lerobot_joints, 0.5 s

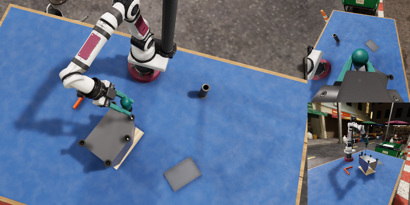R joints 17 7 95 -1 115 -152, 319 51 368, -4 64 -77, 100 6 0, 34. Camera 560 228 1307, -29 -10 -95, -29 96 -1
{"j1.pos": 17.5, "j2.pos": 6.6, "j3.pos": 95.4, "j4.pos": -1.2, "j5.pos": 114.8, "j6.pos": -151.8, "grip.pos": 43}

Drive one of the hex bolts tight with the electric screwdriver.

{"j1.pos": 17.5, "j2.pos": 6.9, "j3.pos": 98.7, "j4.pos": 0.7, "j5.pos": 110.8, "j6.pos": -151.8, "grip.pos": 30}
